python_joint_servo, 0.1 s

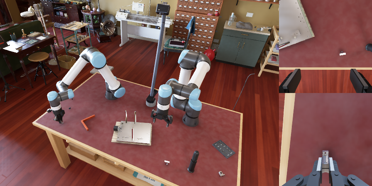R joints -32 24 108 132 90 -135, 608 -607 50, 0 -1 -100, -97 -23 0, 11. L joints 4 -6 101 95 90 4, 498 260 313, 2 0 -100, 0 100 0, 85. Camera 1371 488 1252, -72 -33 -61, -42 91 2
right.servo_j([-0.556, 0.416, 1.886, 2.301, 1.577, -2.362])
right.gripper.move(0.011)
left.servo_j([0.063, -0.102, 1.755, 1.653, 1.570, 0.063])
left.gripper.move(0.085)

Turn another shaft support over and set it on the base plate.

right.servo_j([-0.540, 0.370, 1.896, 2.265, 1.577, -2.319])
right.gripper.move(0.006)
